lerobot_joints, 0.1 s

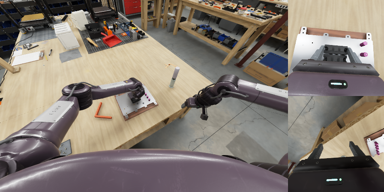R joints 97 74 -115 121 -62 -19 135, 429 -305 155, 26 0 -97, 4 100 1, 88. L joints 67 11 -99 63 -56 -50 -17, 616 91 42, 53 28 -80, 47 -88 0, 76. Torso joints 772. Base. Head 0 55. Camera 128 -2 712, 57 0 -82, 0 -100 0
{"right_j1.pos": 97.0, "right_j2.pos": 73.9, "right_j3.pos": -115.2, "right_j4.pos": 121.3, "right_j5.pos": -62.3, "right_j6.pos": -18.9, "right_j7.pos": 135.5, "right_grip.pos": 80, "left_j1.pos": 67.2, "left_j2.pos": 11.2, "left_j3.pos": -99.3, "left_j4.pos": 62.7, "left_j5.pos": -56.3, "left_j6.pos": -49.5, "left_j7.pos": -17.4, "left_grip.pos": 69, "t1.pos": 772.1, "forward.pos": 0.0, "left.pos": 0.0, "turn_left.pos": 0.0, "pan.pos": -0.1, "tilt.pos": 54.9}

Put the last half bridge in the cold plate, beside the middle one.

{"right_j1.pos": 97.0, "right_j2.pos": 73.9, "right_j3.pos": -115.2, "right_j4.pos": 121.2, "right_j5.pos": -62.3, "right_j6.pos": -18.8, "right_j7.pos": 135.5, "right_grip.pos": 80, "left_j1.pos": 67.0, "left_j2.pos": 11.1, "left_j3.pos": -99.5, "left_j4.pos": 62.5, "left_j5.pos": -56.1, "left_j6.pos": -49.6, "left_j7.pos": -17.5, "left_grip.pos": 60, "t1.pos": 772.1, "forward.pos": 0.0, "left.pos": -0.1, "turn_left.pos": 0.0, "pan.pos": -0.1, "tilt.pos": 54.9}
